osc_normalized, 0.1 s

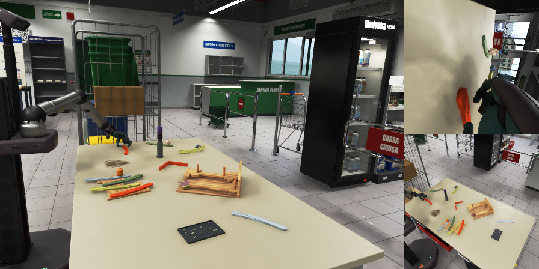R 557 360 13, 13 -76 -64, 99 15 1, 23, tips 16 20 106, 16 73 108, 6 44 75, -10 40 66, -22 39 60. Base. Camera 411 -1717 573, 33 92 -22, 94 -33 3

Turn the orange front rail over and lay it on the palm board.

[-0.001, 0.000, -0.015, 0.000, 0.000, 0.000, 0.53, 0.000, 0.000, 0.000, 0.000, 0.000, 0.000, 0.000, 0.000, 0.000, 0.000, 0.000, 0.000, 0.000, 0.000, 0.000, 0.000, 0.000, 0.000]
